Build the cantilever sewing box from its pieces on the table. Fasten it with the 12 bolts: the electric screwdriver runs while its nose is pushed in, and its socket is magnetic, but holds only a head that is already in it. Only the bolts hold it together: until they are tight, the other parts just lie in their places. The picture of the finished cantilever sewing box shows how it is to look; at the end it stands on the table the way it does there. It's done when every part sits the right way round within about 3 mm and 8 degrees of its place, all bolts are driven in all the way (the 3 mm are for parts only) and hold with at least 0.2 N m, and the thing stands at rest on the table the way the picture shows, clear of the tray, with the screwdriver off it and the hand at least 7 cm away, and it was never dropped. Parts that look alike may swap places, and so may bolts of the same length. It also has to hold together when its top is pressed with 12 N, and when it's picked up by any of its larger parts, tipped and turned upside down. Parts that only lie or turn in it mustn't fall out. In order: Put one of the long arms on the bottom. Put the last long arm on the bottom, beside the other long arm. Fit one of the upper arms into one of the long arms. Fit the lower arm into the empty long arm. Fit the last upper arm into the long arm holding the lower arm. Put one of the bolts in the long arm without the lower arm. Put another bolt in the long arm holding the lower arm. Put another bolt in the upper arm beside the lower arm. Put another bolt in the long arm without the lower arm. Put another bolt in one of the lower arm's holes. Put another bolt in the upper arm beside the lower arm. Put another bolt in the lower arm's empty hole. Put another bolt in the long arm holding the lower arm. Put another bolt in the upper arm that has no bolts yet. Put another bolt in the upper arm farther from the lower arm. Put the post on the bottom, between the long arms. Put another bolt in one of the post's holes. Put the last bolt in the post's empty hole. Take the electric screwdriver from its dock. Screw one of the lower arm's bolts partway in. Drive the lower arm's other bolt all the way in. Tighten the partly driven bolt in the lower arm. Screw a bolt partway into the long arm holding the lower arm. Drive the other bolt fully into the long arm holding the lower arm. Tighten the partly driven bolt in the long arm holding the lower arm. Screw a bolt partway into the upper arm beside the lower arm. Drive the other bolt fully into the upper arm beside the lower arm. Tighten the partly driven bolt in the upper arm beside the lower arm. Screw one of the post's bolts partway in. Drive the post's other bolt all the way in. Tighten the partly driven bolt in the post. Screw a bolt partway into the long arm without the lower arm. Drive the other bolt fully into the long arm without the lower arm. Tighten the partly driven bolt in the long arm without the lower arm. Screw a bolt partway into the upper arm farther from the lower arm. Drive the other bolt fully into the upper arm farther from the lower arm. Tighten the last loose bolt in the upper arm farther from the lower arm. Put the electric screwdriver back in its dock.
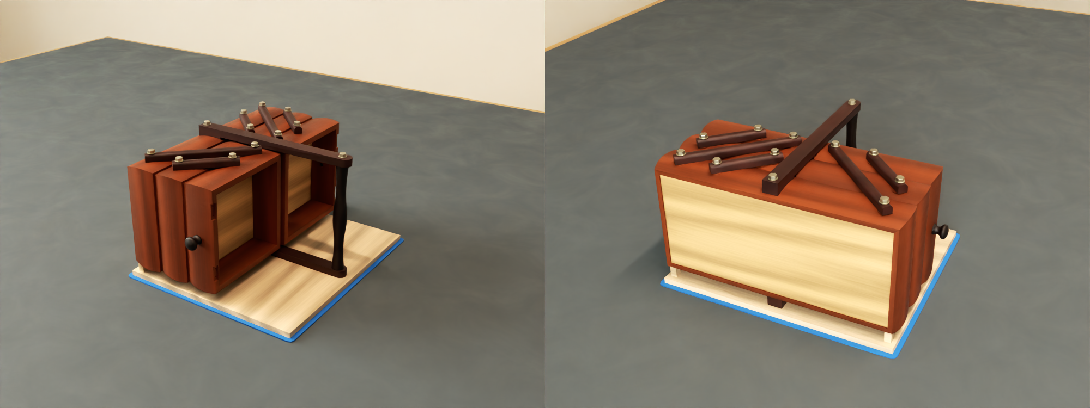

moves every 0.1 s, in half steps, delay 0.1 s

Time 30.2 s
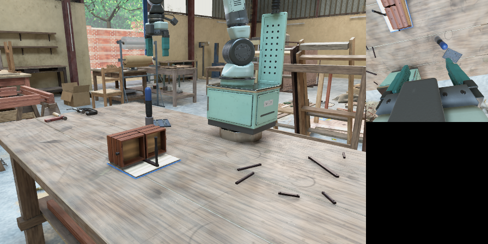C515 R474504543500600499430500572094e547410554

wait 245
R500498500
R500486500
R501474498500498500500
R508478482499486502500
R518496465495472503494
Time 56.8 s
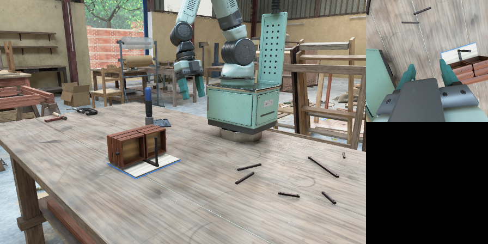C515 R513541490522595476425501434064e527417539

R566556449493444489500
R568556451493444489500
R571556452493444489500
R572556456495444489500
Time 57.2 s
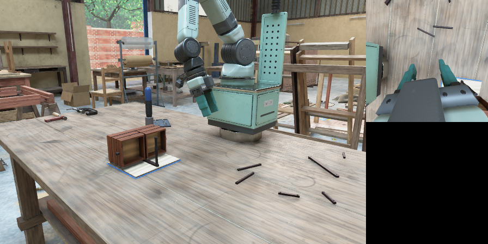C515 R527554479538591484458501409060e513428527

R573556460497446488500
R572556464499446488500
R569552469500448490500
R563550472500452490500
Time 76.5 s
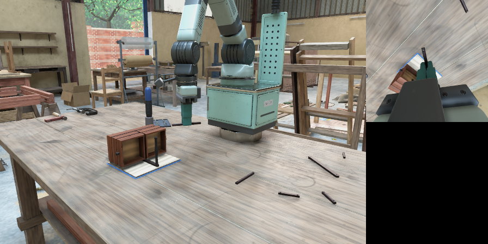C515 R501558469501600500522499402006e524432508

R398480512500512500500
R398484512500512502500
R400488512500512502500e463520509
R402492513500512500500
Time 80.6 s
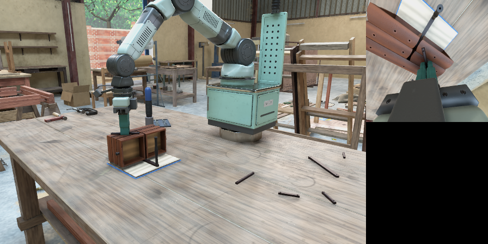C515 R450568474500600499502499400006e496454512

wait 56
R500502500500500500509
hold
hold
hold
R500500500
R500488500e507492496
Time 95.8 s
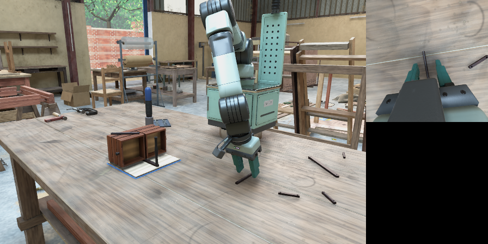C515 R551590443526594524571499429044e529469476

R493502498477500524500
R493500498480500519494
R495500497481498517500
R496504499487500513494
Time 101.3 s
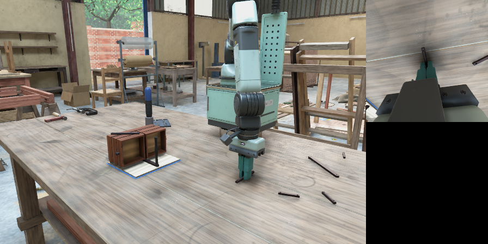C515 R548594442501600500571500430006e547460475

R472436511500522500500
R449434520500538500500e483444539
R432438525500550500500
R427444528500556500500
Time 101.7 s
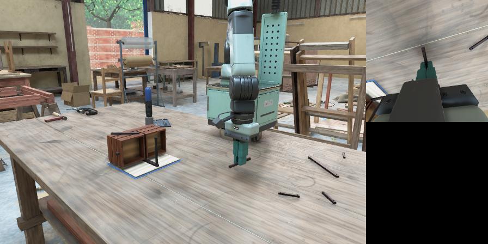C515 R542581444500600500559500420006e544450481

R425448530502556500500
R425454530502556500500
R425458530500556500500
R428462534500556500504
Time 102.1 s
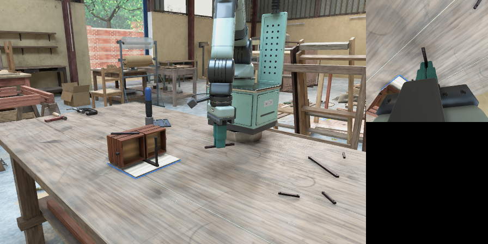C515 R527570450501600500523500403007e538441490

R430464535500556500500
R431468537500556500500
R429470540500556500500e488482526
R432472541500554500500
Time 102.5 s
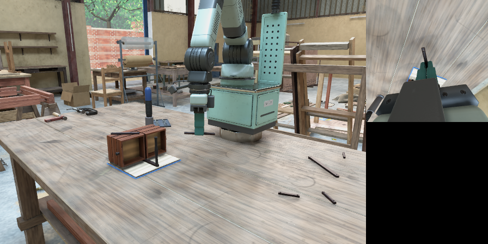C515 R512563457501600499481499402007e533436497

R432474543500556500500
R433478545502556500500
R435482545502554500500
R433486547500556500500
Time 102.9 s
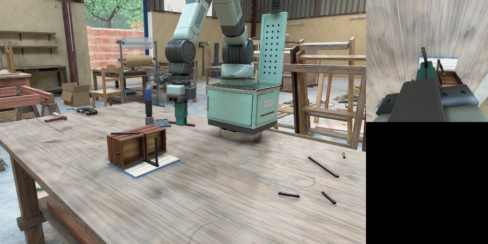C515 R497557466501600499444500417007e530433502

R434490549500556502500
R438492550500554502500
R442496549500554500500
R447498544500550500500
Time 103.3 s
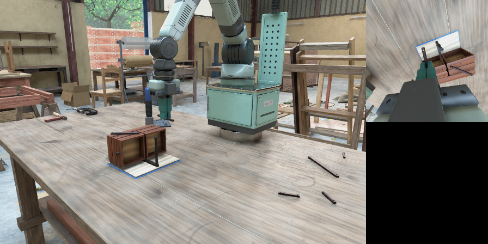C515 R483555477500600499416500447007e526432506

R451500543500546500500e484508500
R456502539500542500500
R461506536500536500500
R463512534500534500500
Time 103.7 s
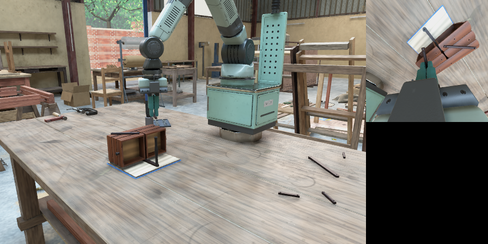C515 R473555486500600499402500478007e522434507

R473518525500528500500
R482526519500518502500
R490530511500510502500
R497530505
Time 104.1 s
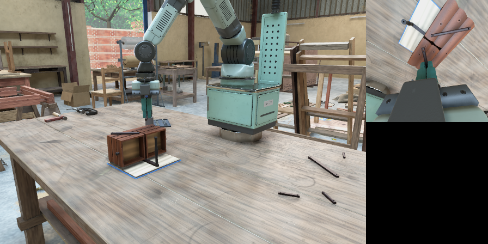C515 R467558491500600499400500498007e517437507

R500524500
R502518500
R500510500
hold
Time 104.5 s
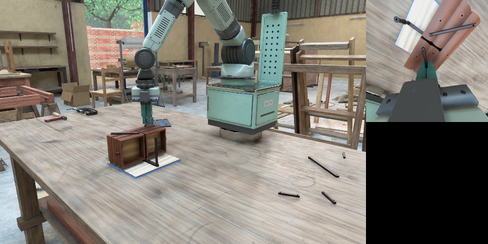C515 R467564492499600499400499500007e515440505

hold
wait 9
R502504500
R502512500
R502518500
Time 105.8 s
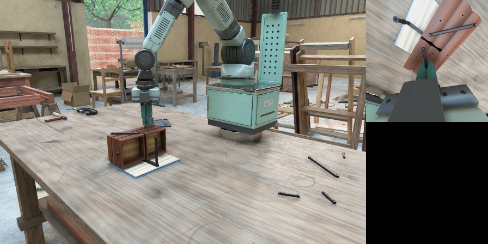C515 R467564492499600499400499500007e514440505

R501516498
R501512498
R500506500
R500504502
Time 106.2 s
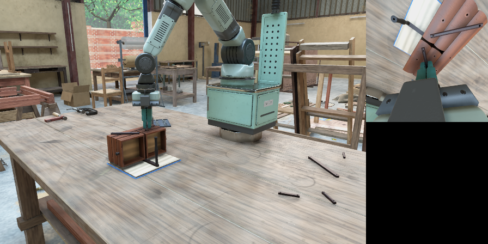C515 R467567491499600499400499500007e513442504

R500504500
R500504500
hold
hold
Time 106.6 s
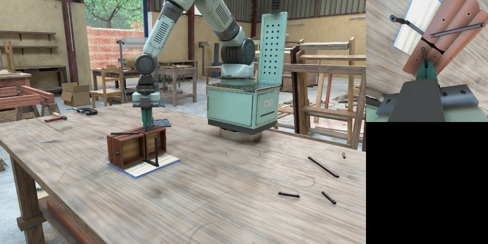C515 R467568492500600499400500500007e512442504

R500502500500500500500
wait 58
R500502500500500500515
R500502500500500500509
hold
hold
hold
hold
hold
hold
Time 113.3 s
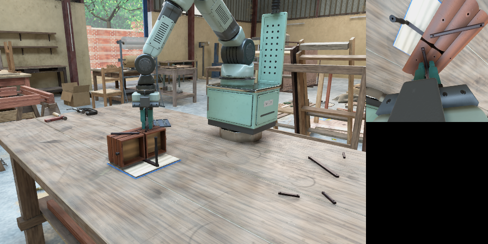C515 R467568492500600499400500500015e512443504

hold
R502494500
R502482500
R504464493498498499505
R514450480497494497508
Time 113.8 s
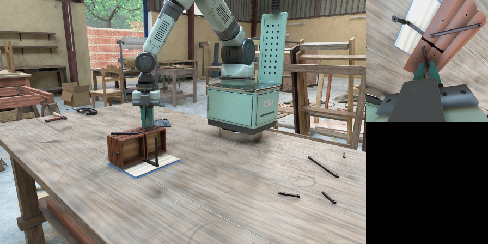C515 R467566491500600499400500499016e513441505

R531452458495486495500
R550466434490478494508
R565480419488474493500e529486493
R570488415487474491506
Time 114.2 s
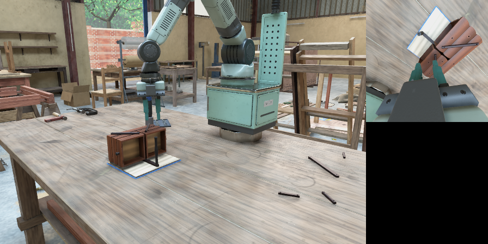C515 R475557481504600494401503488030e519436507

R576492414487472491500
R577496420487472491506
R580500423487472491500
R579504425487472491506
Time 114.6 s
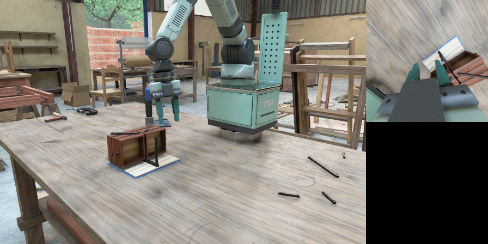C515 R491555464512598487406507468042e523435505

R583508426487474491500e509510479
R585510428487474491506
R588512429487472491500
R588516431486474491504
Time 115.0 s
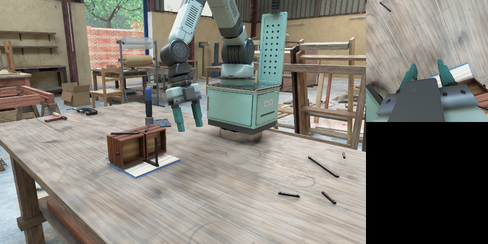C515 R509557448522596482415510449054e525437501

R590518437487476491500
R593520441487474491500
R589522444488474493500e509528469
R594524446488474493500
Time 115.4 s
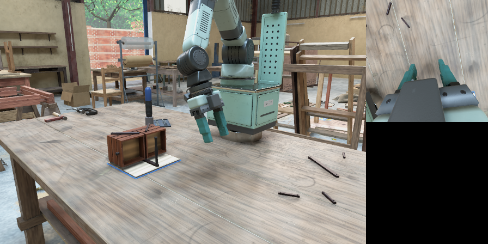C515 R528561435531593478426509433058e526441495

R595524450487476491500
R592526453487476491505
R592530455488476493500
R594532457488476493500
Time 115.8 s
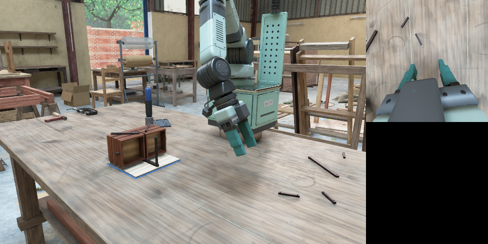C515 R548567425541589478440507420059e527449488

R590532462490478492497e516546463
R585532467490480492500
R577534471490482494500
R568534475492484494500
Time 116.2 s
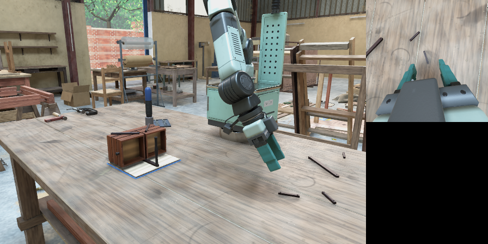C515 R566574417549585478454504411060e530459480

R561532481493484496500
R550532484493488496500
R534536488495492497500
R517540494
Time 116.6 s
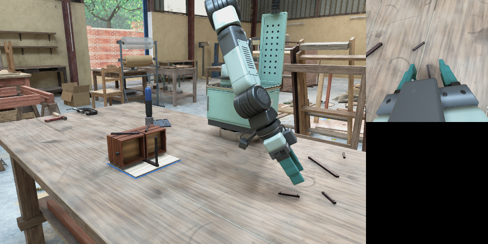C515 R578581413554582479464500407060e532468475

R507538496
R502530500
R500524500
R498516499
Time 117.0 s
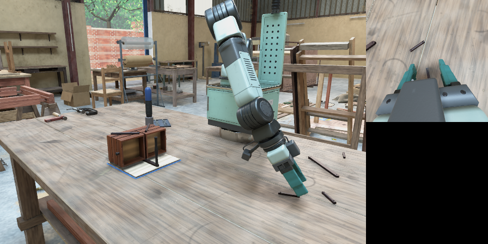C515 R580588412554582480464500407060e533475472

R498510500
hold
hold
hold
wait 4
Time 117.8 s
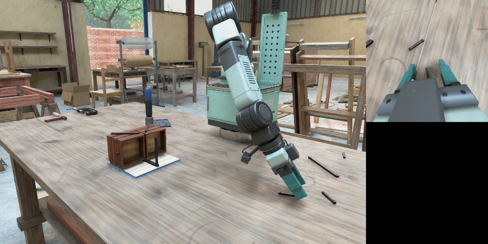C515 R579590412554582480464500407060e532477472

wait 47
R500500500500498502496
R498502500504498507500
R494502499506500517494
R490502500509500527494
R488502501512500534500
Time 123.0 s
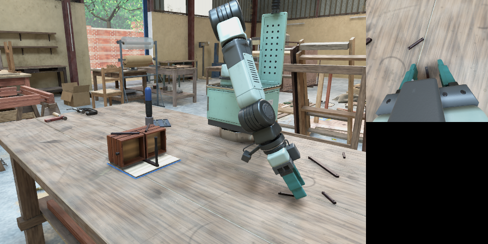C515 R579590413549585482465500406054e537475471

R486502501513500536494
R488500501513498536500
R488502501512498532494e602496498
R490500500511500530500
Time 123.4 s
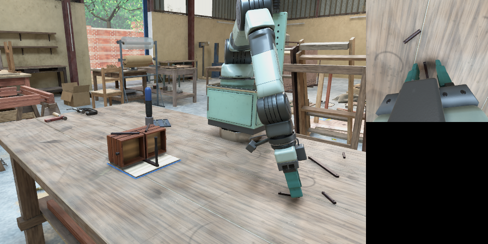C515 R576590413527596490465500406044e557470469

R488500501509500527494
R490500502508500523500
R492502502507500519494
R494504501506500515500
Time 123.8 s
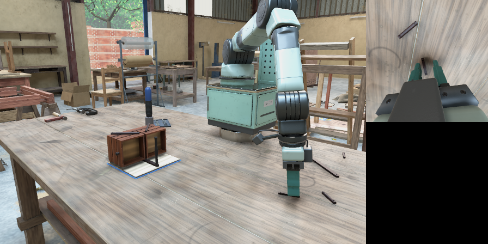C515 R574590413509600497466500406032e573471469

R496508501504500509494
R498510500501500506500
R500510500
R500508500
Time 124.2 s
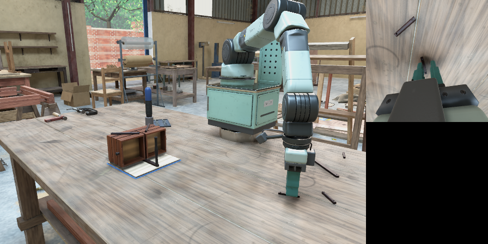C515 R573592413501600500466500406020e579474469

hold
hold
R500498500500500500503
hold
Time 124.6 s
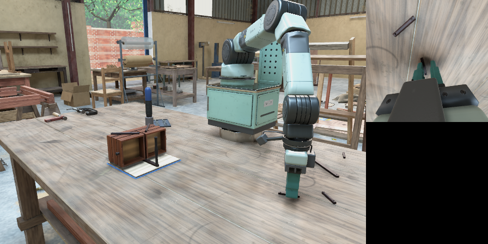C515 R573593413500600499466500406020e579475469

R500500500
R500500500500500500495
hold
hold
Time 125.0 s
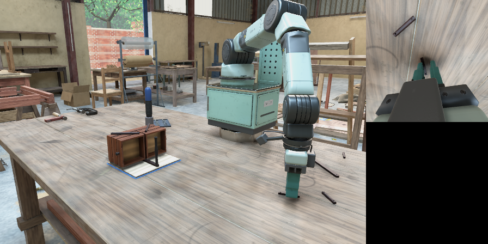C515 R573593413500600499466500406018e579475469

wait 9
R500502500
R500504500
R500504500
R500504500
hold
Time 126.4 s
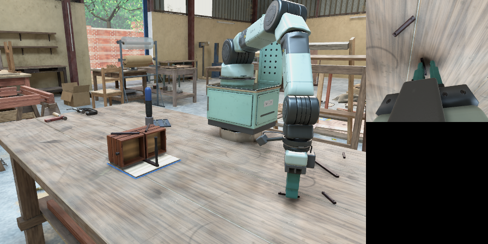C515 R573593413500600499466500406018e579475469

R500504500
hold
R500504500
R500500500
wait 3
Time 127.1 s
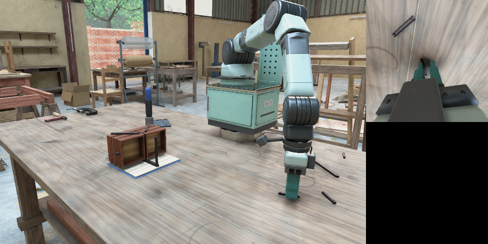C515 R573594413500600500466500406018e579476469

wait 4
R500502500
R500502502
R501502506
R502504508
